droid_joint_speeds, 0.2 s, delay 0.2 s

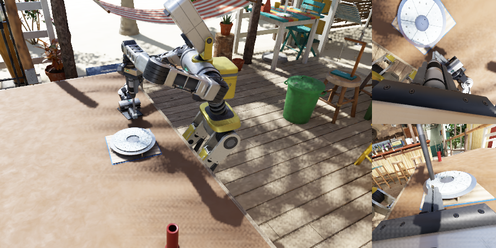R joints 53 49 -81 96 -22 48 -106, 380 -33 80, -14 98 -12, 99 14 0, 2. L joints 116 12 -95 94 -65 89 -61, 382 -15 243, 0 0 -100, 62 -79 0, 33. Torso joints 330. Base. Camera 498 1232 873, -25 -79 -55, -96 28 4

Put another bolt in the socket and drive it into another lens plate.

[0.00, 0.00, 0.00, 0.00, 0.00, 0.00, 0.00, 1.00, -0.03, -0.05, -0.02, 0.00, -0.03, -0.05, 0.04, 0.79, 0.000, 0.000, 0.000, 0.00]
